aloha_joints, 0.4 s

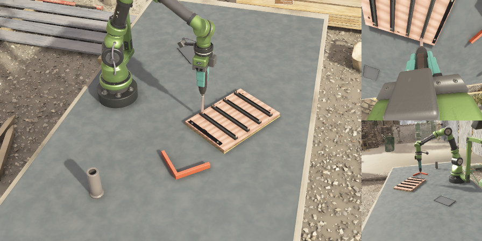R joints -24 14 -35 104 -13 77 -33, 378 -45 187, -1 0 -100, -7 -100 0, 30. Camera 716 -1380 1203, -23 71 -66, 96 29 -2
[-0.415, 0.245, -0.619, 1.811, -0.225, 1.344, -0.567, 0.32]

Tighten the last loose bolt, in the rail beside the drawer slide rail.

[-0.412, 0.254, -0.615, 1.827, -0.208, 1.315, -0.561, 0.00]
